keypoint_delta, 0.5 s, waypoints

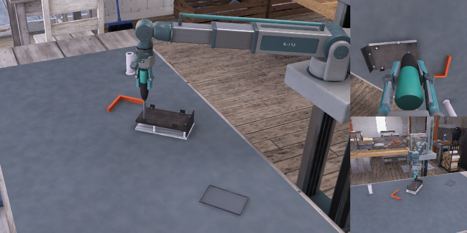R -105 877 1621, -2 100 -3, -94 -1 33, 34. Base. Camera 1097, 1 54 84, 100 -2 0

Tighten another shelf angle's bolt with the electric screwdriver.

R499501505468500510532501488 B500500500
